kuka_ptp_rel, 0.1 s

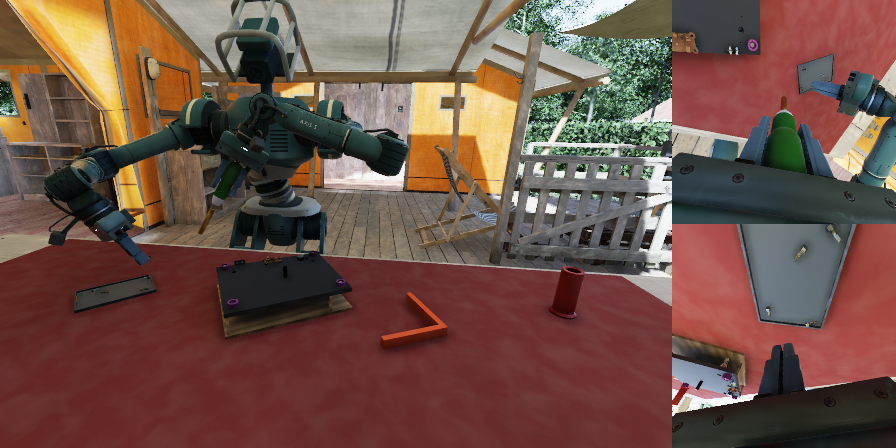R joints 60 46 -66 88 99 -85 66, 458 -178 68, -21 45 -87, -54 -79 -28, 2. L joints 78 32 -67 125 80 -80 110, 368 -3 228, 17 -48 -86, 29 -81 51, 34. Torso joints 346. Base. Camera 1069 346 370, -95 -11 -30, -12 99 2

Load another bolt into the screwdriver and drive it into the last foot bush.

R: PTP_REL {A1 -1.23, A2 1.41, A3 0.28, A4 1.75, A5 2.98, A6 1.74, A7 7.01}
R: GRIP(0.0)
L: PTP_REL {A1 -1.01, A2 -1.70, A3 -1.08, A4 -1.20, A5 -2.63, A6 1.52, A7 0.29}
L: GRIP(0.0)
